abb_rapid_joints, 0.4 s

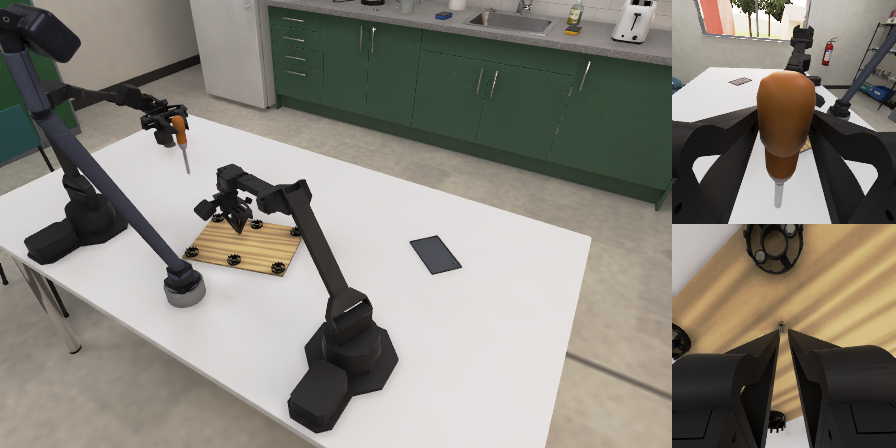R joints 69 44 59 0 77 -96, 252 38 790, 0 0 -100, -26 -97 0, 8. L joints -4 -2 119 75 100 62, 334 296 1024, -20 -97 -15, -98 20 2, 37. Camera -491 -757 1633, 68 40 -62, 52 -86 0
T_ROB_R: MoveAbsJ [69.3,44.0,59.1,-0.2,77.0,-95.8], vmax, fine, tool0;
T_ROB_R: g_MoveTo 7.9;
T_ROB_L: MoveAbsJ [-4.2,-2.3,119.0,74.9,99.9,61.8], vmax, fine, tool0;
T_ROB_L: g_MoveTo 36.6;

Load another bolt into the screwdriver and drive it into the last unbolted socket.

T_ROB_R: MoveAbsJ [69.4,44.8,59.1,-0.2,76.4,-95.8], vmax, fine, tool0;
T_ROB_L: g_MoveTo 31.6;
